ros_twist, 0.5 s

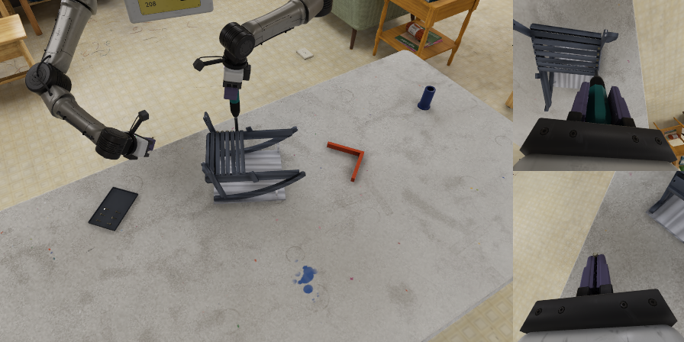R 490 -162 118, -51 51 -69, 71 71 0, 2. L 518 117 297, -5 -16 -99, -97 26 0, 30. Base. Camera 1458 -31 1064, -62 14 -77, 25 97 -2

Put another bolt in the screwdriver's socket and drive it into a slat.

right_twist: {linear: {x: 0.000, y: 0.000, z: 0.000}, angular: {x: 0.00, y: 0.00, z: 0.00}}
right_gripper: {position: 0.004}
left_twist: {linear: {x: 0.000, y: -0.001, z: -0.002}, angular: {x: 0.00, y: 0.00, z: 0.00}}
left_gripper: {position: 0.000}
cmd_vel: {linear: {x: 0.000, y: 0.000}, angular: {z: 0.000}}
